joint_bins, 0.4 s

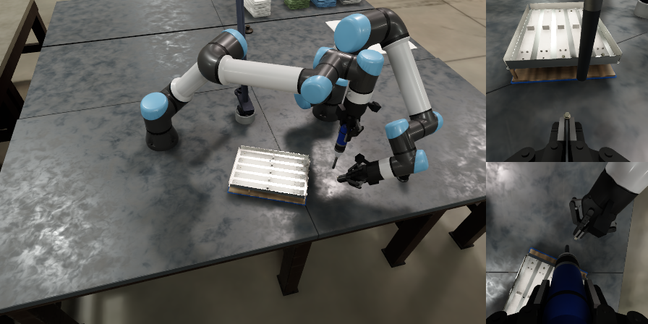R joints 47 43 37 80 91 -43, 497 235 296, 0 -3 -100, 100 1 0, 38. L joints -15 26 106 89 56 31, 534 266 73, -39 -69 -60, -87 50 0, 2. Camera 1227 -321 1076, -65 16 -74, 24 97 0

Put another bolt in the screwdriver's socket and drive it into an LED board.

127 144 111 127 128 127 1 128 128 128 128 128 128 0
